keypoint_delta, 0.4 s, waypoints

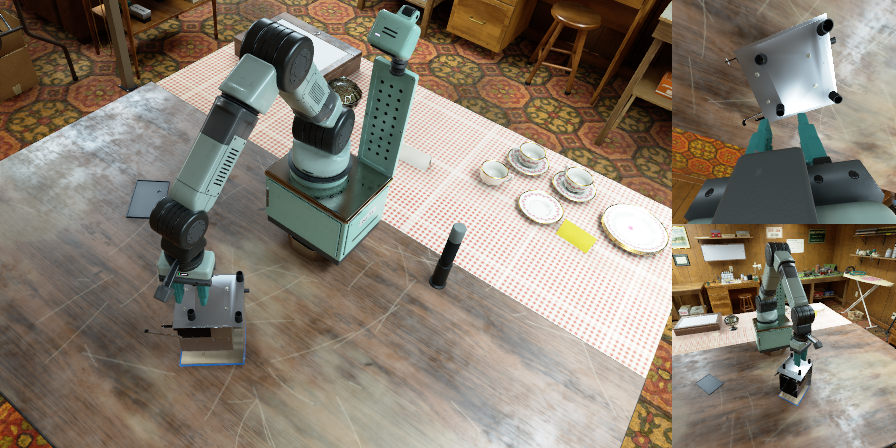R -192 937 617, 0 100 1, 100 0 -5, 37. Camera 1198, 8 75 66, 99 -10 0

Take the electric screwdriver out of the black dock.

R605474535489501469511500533
